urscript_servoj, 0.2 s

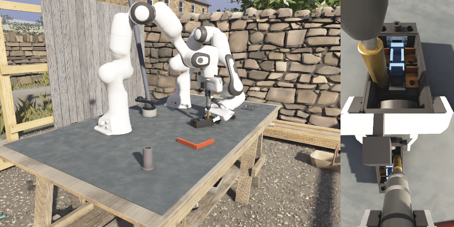R joints 14 10 30 130 -8 42 -11, 437 14 193, 1 0 -100, 88 -47 1, 31. L joints 20 35 1 126 75 67 20, 437 53 40, -41 -80 -44, -89 46 0, 60. Camera 1057 -1378 490, -52 81 -27, 84 54 2
servoj([0.2529, 0.1728, 0.5314, 2.2716, -0.1346, 0.7285, -0.1995]) # right
rq_move(158) # right
servoj([0.3509, 0.6180, 0.0132, 2.2043, 1.3093, 1.1706, 0.3417]) # left
rq_move(62) # left

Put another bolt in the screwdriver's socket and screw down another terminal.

servoj([0.2451, 0.1118, 0.5432, 2.2569, -0.0918, 0.7906, -0.2276]) # right
rq_move(255) # right
servoj([0.3503, 0.6191, 0.0123, 2.2027, 1.3069, 1.1738, 0.3437]) # left
rq_move(94) # left
